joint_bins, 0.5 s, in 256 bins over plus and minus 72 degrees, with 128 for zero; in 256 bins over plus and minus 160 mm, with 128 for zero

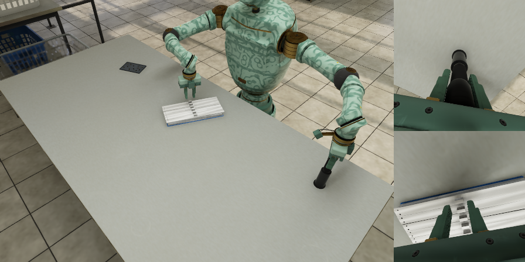R joints 91 25 -85 100 -138 112 155, 498 -78 73, 0 0 -100, -89 46 0, 30. L joints 96 78 -77 56 124 -116 -53, 451 676 146, 0 0 -100, -94 -35 0, 34. Torso joints 223. Base. Camera 1272 824 965, -48 -53 -70, -73 68 -1

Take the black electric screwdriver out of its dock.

128 128 128 128 128 128 128 69 130 128 129 128 129 124 130 57 128 128 128 128
